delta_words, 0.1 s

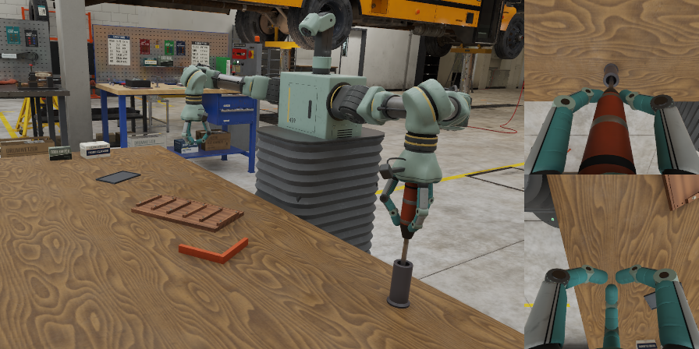R -241 341 1631, 0 100 0, -100 0 -7, 14, tips 0 -15 133, 13 7 133, -13 7 132. L 309 319 841, -1 100 0, -90 -1 44, 25, tips 0 21 145, 18 -10 145, -17 -10 145. Base. Camera 502, 1 27 96, 100 -4 0

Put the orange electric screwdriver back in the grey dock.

R right 0 tipaway 0 close 1t500500500i500501500m500500500 L down 35 tipaway 0 close 15t502475486i462520467m533515476 B500500500
